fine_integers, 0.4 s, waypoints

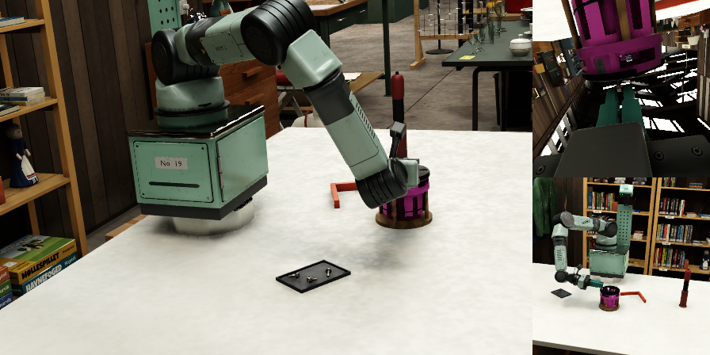R 432 41 136, -10 98 -14, -99 -11 0, 8. Camera 847 -1475 603, -41 86 -29, 91 40 -8
43185,4128,13617,-13982,12560,12094,808

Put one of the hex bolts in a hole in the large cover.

43175,4015,13436,-13988,12566,12088,0
